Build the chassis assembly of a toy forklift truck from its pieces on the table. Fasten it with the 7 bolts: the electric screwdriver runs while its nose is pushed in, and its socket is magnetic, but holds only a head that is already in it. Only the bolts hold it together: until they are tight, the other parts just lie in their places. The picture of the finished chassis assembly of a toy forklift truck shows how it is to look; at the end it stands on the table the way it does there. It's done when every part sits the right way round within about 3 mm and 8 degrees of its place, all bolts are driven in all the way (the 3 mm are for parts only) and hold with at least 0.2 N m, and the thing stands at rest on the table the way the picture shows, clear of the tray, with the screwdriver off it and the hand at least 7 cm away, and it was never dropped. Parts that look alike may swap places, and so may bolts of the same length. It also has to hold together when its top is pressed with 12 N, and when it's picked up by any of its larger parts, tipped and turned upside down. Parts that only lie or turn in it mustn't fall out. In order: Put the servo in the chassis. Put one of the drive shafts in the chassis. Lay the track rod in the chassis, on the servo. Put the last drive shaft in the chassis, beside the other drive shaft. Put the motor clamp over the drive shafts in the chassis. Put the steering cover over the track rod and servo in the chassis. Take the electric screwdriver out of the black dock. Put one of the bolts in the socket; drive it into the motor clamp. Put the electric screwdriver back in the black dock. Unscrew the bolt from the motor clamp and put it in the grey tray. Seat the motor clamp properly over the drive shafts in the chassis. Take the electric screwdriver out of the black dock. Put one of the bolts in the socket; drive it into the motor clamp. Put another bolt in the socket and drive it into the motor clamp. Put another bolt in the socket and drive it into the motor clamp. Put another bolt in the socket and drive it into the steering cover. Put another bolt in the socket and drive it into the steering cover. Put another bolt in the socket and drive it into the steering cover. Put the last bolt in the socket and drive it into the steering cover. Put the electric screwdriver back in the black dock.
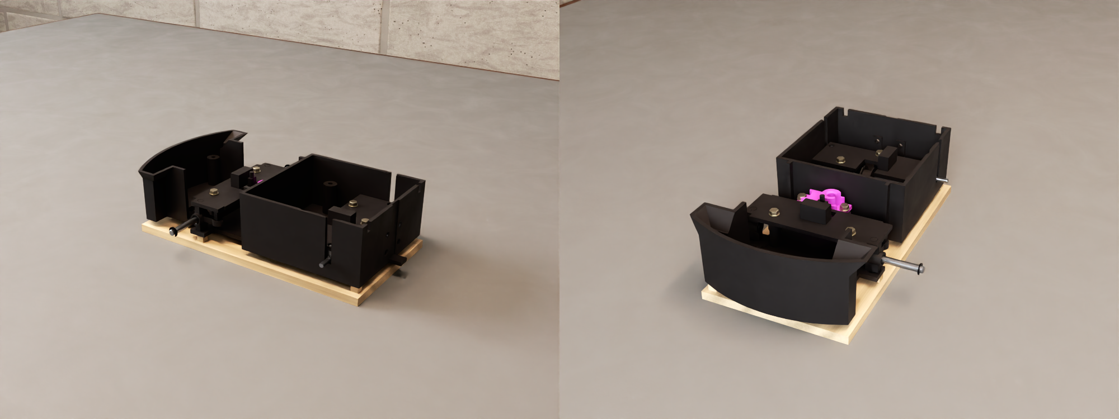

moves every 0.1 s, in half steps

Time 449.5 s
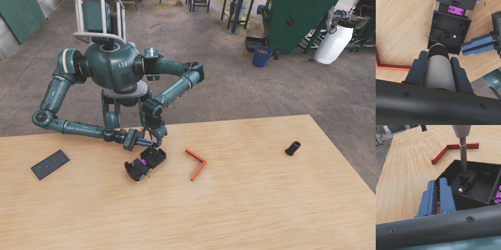C549 R457701386598520491491500400007e331672396 L468675371500600500426500568037e509619434

hold
hold
L498498501
L496498502
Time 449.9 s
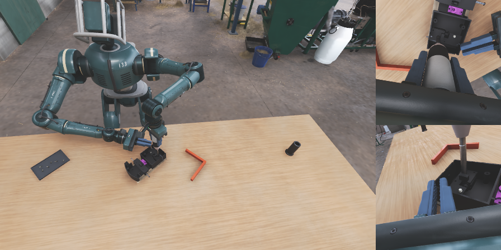C549 R457701386598520491491500400007e331672396 L467675371500600500426500568037e509619434

hold
L498498501
hold
L496498502
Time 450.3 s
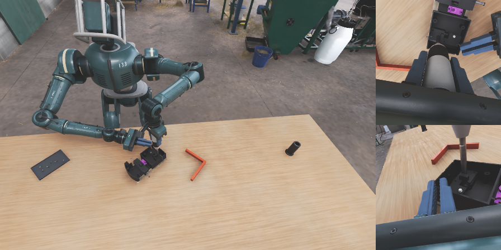C549 R457701386598520491491500400007e331672396 L467675372500600499426500568037e509619434

hold
L497498504
L497498504
L497498504504500503500
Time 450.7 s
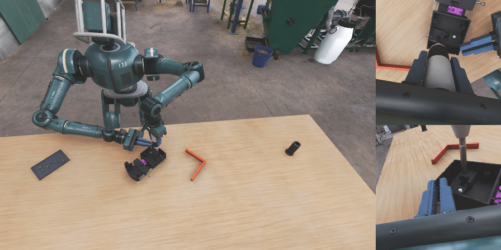C549 R457701386598520491491500400007e331672396 L467675372501600499426501568037e509619434

hold
L495498503
hold
L496498505
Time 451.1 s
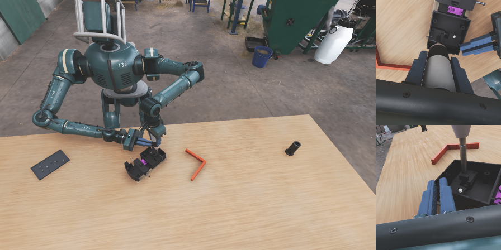C549 R457701386598520491491500400007e331672396 L467674372501600499426502568037e509619434

L496498505
L496498505
hold
hold
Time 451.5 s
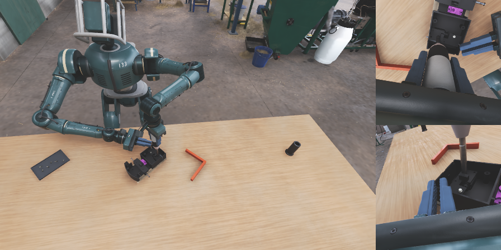C549 R457701386598520491491500400007e331672396 L467674372501600499426502568037e509619434

hold
hold
hold
hold
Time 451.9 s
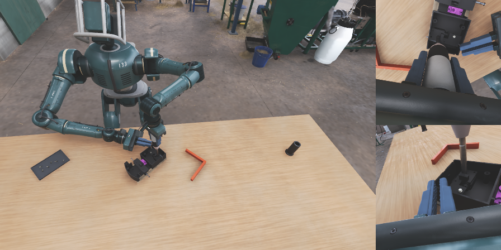C549 R457701386598520492491500400007e331672396 L467674372501600498426502568037e509619434

hold
hold
hold
hold
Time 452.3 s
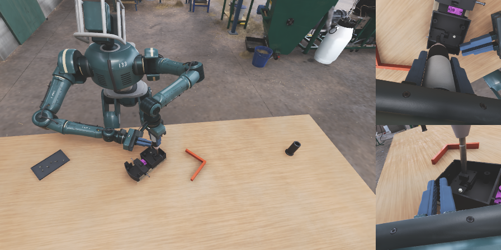C549 R457701386598520492491500400007e331672396 L467674372501600499426502568037e509619434

hold
hold
hold
hold
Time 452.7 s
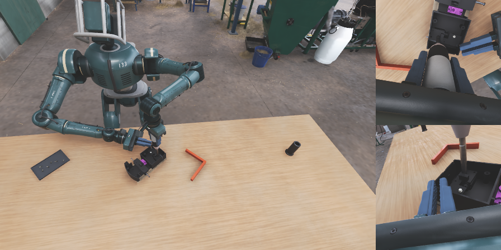C549 R457701386598520492491500400007e331672396 L467674372501600499426502568037e509619434

hold
hold
hold
hold
